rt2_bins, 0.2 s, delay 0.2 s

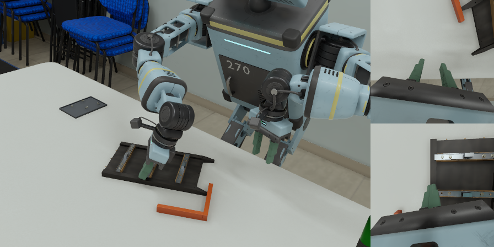R 614 -22 791, 24 -30 -92, -76 -65 1, 0. L 403 225 878, -1 0 -100, -24 -97 0, 40. Base. Camera 1243 572 1461, -70 -51 -50, -63 77 8

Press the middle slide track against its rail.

0 128 128 128 128 128 128 254 128 128 128 128 128 128 162 128 128 128
